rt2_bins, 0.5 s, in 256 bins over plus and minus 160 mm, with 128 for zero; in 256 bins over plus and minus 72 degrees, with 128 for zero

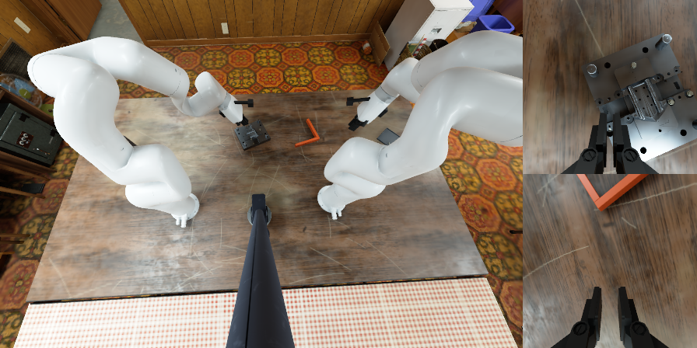R 377 -456 120, -12 29 -95, 94 -28 -21, 18. L 463 57 68, 0 -48 -88, -100 0 0, 6. Camera -104 -3 782, 36 -2 -93, -5 -100 0

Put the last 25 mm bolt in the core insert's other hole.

0 106 43 116 100 134 116 203 128 128 127 128 128 128 255
